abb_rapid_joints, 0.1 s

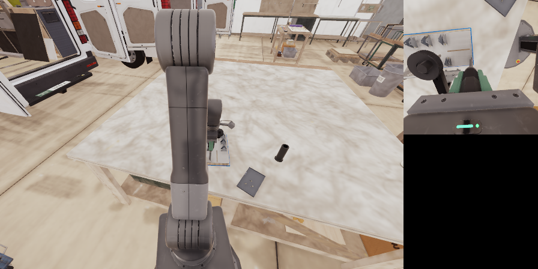R joints 10 30 104 1 47 -90, 441 -129 159, 0 1 -100, -98 18 0, 32. Torso joints 449. Base. Camera -87 -11 735, 73 -10 -68, -13 -99 0
MoveAbsJ [9.6,29.9,103.5,0.6,46.8,-89.6], vmax, fine, tool0;
g_MoveTo 32.3;
Set_torso [448.5];
Set_base [0.0,0.0,0.0];

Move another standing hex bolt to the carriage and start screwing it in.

MoveAbsJ [9.6,29.6,103.5,0.9,46.9,-89.8], vmax, fine, tool0;
g_MoveTo 0.0;
Set_base [0.1,0.2,0.0];
